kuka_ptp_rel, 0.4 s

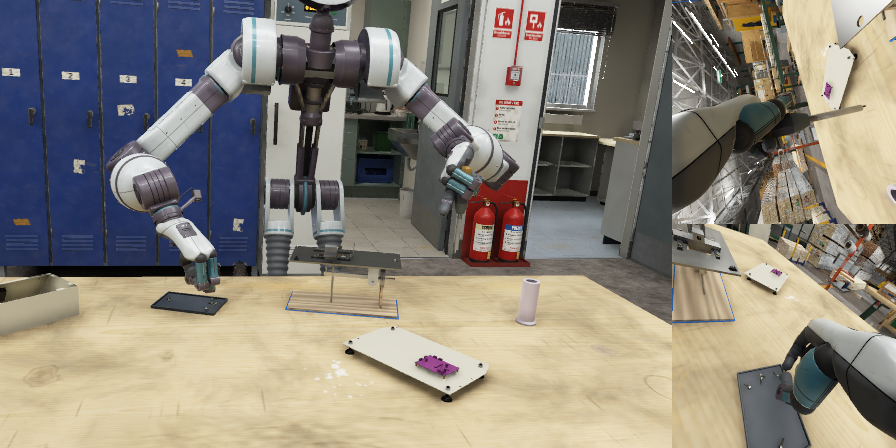R joints 32 45 -18 96 63 -62 -16, 669 -336 46, -6 11 -99, 85 52 0, 0, tips 24 46 133, 27 71 135, 9 55 93. L joints 42 49 -32 121 7 -52 -21, 755 281 289, 76 49 -43, -56 82 -6, 0, tips 85 -118 98, 31 -40 85, 7 -42 73. Torso joints 518. Base. Camera 1966 -312 532, -95 20 -24, 19 98 6

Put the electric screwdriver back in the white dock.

L: PTP_REL {A1 -1.11, A2 0.92, A3 2.96, A4 -3.91, A5 -1.88, A6 -0.11, A7 2.10}
